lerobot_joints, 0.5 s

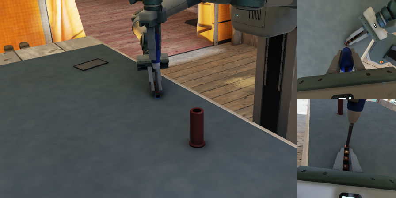R joints 61 38 -81 111 -123 31 10, 621 24 22, 36 77 -53, 91 -42 1, 16. L joints 99 19 -90 89 -83 93 13, 631 46 172, 1 0 -100, -84 -55 -1, 33. Torso joints 591. Base. Camera 1254 1118 573, -43 -80 -42, -86 50 -6
{"right_j1.pos": 60.9, "right_j2.pos": 38.5, "right_j3.pos": -80.5, "right_j4.pos": 110.5, "right_j5.pos": -123.4, "right_j6.pos": 31.4, "right_j7.pos": 10.1, "right_grip.pos": 13, "left_j1.pos": 98.6, "left_j2.pos": 19.3, "left_j3.pos": -89.6, "left_j4.pos": 89.3, "left_j5.pos": -82.6, "left_j6.pos": 93.3, "left_j7.pos": 13.3, "left_grip.pos": 25, "t1.pos": 591.4, "forward.pos": 0.0, "left.pos": 0.0, "turn_left.pos": 0.0}

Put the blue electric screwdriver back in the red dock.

{"right_j1.pos": 60.8, "right_j2.pos": 38.4, "right_j3.pos": -80.4, "right_j4.pos": 110.9, "right_j5.pos": -123.8, "right_j6.pos": 32.0, "right_j7.pos": 10.7, "right_grip.pos": 8, "left_j1.pos": 99.4, "left_j2.pos": 19.3, "left_j3.pos": -89.1, "left_j4.pos": 88.8, "left_j5.pos": -81.6, "left_j6.pos": 94.2, "left_j7.pos": 13.0, "left_grip.pos": 18, "t1.pos": 591.2, "forward.pos": 0.0, "left.pos": -0.1, "turn_left.pos": 0.0}
